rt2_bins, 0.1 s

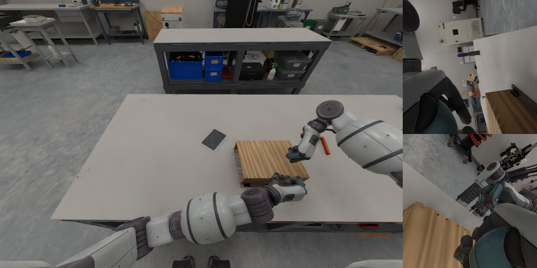R 517 -412 133, 16 38 -91, -91 41 1, 0, tips 47 77 128, 30 53 81, 7 50 80. L 415 -369 140, 83 -38 -41, 34 93 -17, 0, tips 24 -45 132, 27 -72 134, 9 -54 87. Base. Head 0 50. Camera 177 0 708, 64 0 -77, 0 -100 0

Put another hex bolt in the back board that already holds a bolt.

0 128 128 128 128 128 128 255 128 128 128 128 128 128 128 128 128 132 142 126 126 137 138 255 128 128 128 128 128 128 128 128 128 128 128 128 128 128
